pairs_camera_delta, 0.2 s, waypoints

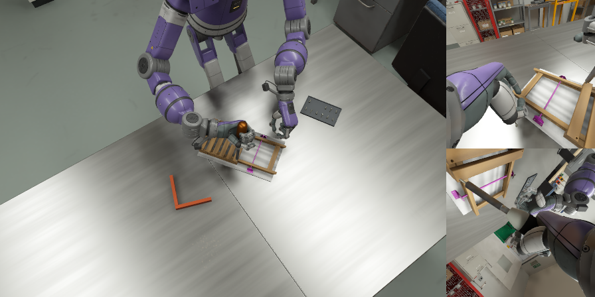R 106 -8 1035, 74 59 -33, 66 -52 54, 0, tips 35 62 104, 20 36 70, 5 35 69, -9 32 64. L 200 -56 1186, -33 62 71, -54 -74 39, 3, tips 18 -34 107, 18 -60 108, 7 -43 74, -10 -40 66. Base. Camera 1100, -3 -45 -89

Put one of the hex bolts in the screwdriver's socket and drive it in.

R: position x=-10 y=+24 z=-10 rotation rx=+10.3 ry=+3.4 rz=-2.2 thumb thumb_x=-1 thumb_y=+3 thumb_z=-1 index index_x=+1 index_y=+10 index_z=-13 middle middle_x=+0 middle_y=+10 middle_z=-11 ring ring_x=-1 ring_y=+11 ring_z=-13 | L: position x=+0 y=+0 z=+0 grip=-1 thumb thumb_x=+0 thumb_y=-1 thumb_z=-1 index index_x=+1 index_y=+1 index_z=-1 middle middle_x=+0 middle_y=+0 middle_z=+0 ring ring_x=+0 ring_y=+0 ring_z=+0 | base forward=+0 left=+0 turn_left=+0.0
